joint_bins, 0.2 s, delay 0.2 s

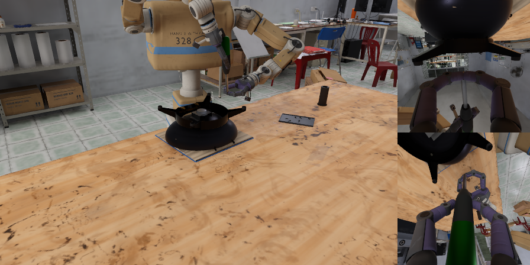R joints 123 6 -108 84 -48 34 15, 418 30 274, 0 45 -89, -98 18 9, 26, tips 0 -22 146, 0 21 146. L joints 49 48 -86 112 5 1 -37, 409 42 144, 41 -89 -17, 91 42 0, 0, tips 0 7 130, 0 -6 130. Torso joints 456. Base. Camera 1518 -424 542, -86 26 -43, 30 96 0

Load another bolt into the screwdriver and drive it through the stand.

127 129 129 131 128 124 131 23 128 128 128 128 128 128 128 128 128 128 128 128 128 0 128 128 128 128 128 128 128 128 128 128
